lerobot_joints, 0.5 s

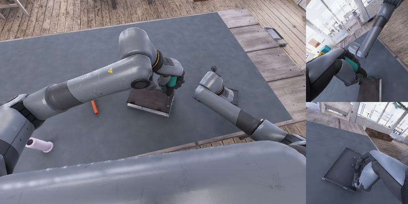R joints 4 43 -35 96 9 -101 156, 439 -419 7, 22 -11 -97, -47 -88 0, 3, tips 17 32 108, 25 60 109, 6 44 75, -13 40 67. L joints 45 32 -57 128 51 -74 15, 392 -106 254, -2 -1 -100, -25 97 -1, 25, tips 17 -26 123, 25 -67 125, 6 -68 124, -14 -61 121. Torso joints 715. Base. Camera 113 -8 690, 45 -6 -89, -12 -99 0
{"right_j1.pos": 3.7, "right_j2.pos": 43.4, "right_j3.pos": -35.4, "right_j4.pos": 95.9, "right_j5.pos": 9.3, "right_j6.pos": -101.4, "right_j7.pos": 155.5, "right_grip.pos": 3, "right_thumb_x.pos": 16.8, "right_thumb_y.pos": 32.1, "right_thumb_z.pos": 108.0, "right_index_x.pos": 25.1, "right_index_y.pos": 60.1, "right_index_z.pos": 108.8, "right_middle_x.pos": 5.6, "right_middle_y.pos": 43.7, "right_middle_z.pos": 75.1, "right_ring_x.pos": -13.1, "right_ring_y.pos": 40.4, "right_ring_z.pos": 66.9, "left_j1.pos": 45.1, "left_j2.pos": 31.6, "left_j3.pos": -57.3, "left_j4.pos": 127.9, "left_j5.pos": 51.4, "left_j6.pos": -73.9, "left_j7.pos": 15.0, "left_grip.pos": 26, "left_thumb_x.pos": 16.9, "left_thumb_y.pos": -26.4, "left_thumb_z.pos": 123.4, "left_index_x.pos": 25.4, "left_index_y.pos": -67.4, "left_index_z.pos": 124.5, "left_middle_x.pos": 5.6, "left_middle_y.pos": -68.4, "left_middle_z.pos": 124.4, "left_ring_x.pos": -13.9, "left_ring_y.pos": -61.4, "left_ring_z.pos": 121.3, "t1.pos": 715.1, "forward.pos": 0.0, "left.pos": 0.0, "turn_left.pos": 0.0}

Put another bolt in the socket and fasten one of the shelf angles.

{"right_j1.pos": 3.5, "right_j2.pos": 43.3, "right_j3.pos": -35.6, "right_j4.pos": 95.6, "right_j5.pos": 9.1, "right_j6.pos": -101.0, "right_j7.pos": 155.7, "right_grip.pos": 4, "right_thumb_x.pos": 16.8, "right_thumb_y.pos": 31.5, "right_thumb_z.pos": 108.1, "right_index_x.pos": 25.3, "right_index_y.pos": 60.2, "right_index_z.pos": 108.9, "right_middle_x.pos": 5.6, "right_middle_y.pos": 43.7, "right_middle_z.pos": 75.2, "right_ring_x.pos": -13.2, "right_ring_y.pos": 40.4, "right_ring_z.pos": 67.1, "left_j1.pos": 45.2, "left_j2.pos": 31.6, "left_j3.pos": -57.3, "left_j4.pos": 128.1, "left_j5.pos": 51.4, "left_j6.pos": -74.0, "left_j7.pos": 15.1, "left_grip.pos": 10, "left_thumb_x.pos": 22.8, "left_thumb_y.pos": -65.3, "left_thumb_z.pos": 106.4, "left_index_x.pos": 23.4, "left_index_y.pos": -42.9, "left_index_z.pos": 115.0, "left_middle_x.pos": 4.6, "left_middle_y.pos": -54.1, "left_middle_z.pos": 118.9, "left_ring_x.pos": -13.9, "left_ring_y.pos": -61.3, "left_ring_z.pos": 121.3, "t1.pos": 715.2, "forward.pos": 0.0, "left.pos": 0.0, "turn_left.pos": 0.0}
